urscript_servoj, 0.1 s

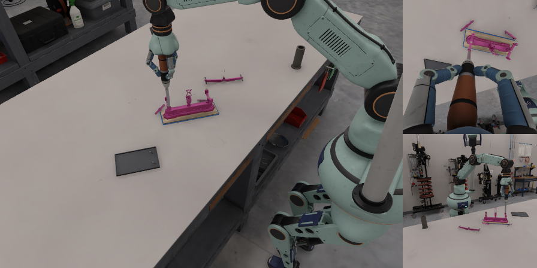R joints -16 42 56 -1 74 162, 600 174 231, -1 2 -100, -83 -56 0, 22, tips 0 -25 145, 15 7 144, -14 7 144. Torso joints 253. Base. Camera -13 787 836, 42 -55 -73, -80 -60 -1
servoj([-0.2721, 0.7336, 0.9742, -0.0167, 1.2867, 2.8199])
rq_move(215)
set_thumb([0.000, -0.025, 0.145])
set_index([0.015, 0.007, 0.144])
set_middle([-0.014, 0.007, 0.144])
set_torso([0.253])
set_base([0.000, 0.000, 0.0000])

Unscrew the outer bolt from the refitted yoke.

servoj([-0.2706, 0.7358, 0.9759, -0.0160, 1.2825, 2.8139])
rq_move(242)
set_thumb([-0.001, 0.005, 0.128])
set_index([-0.003, -0.008, 0.131])
set_middle([0.011, -0.018, 0.120])
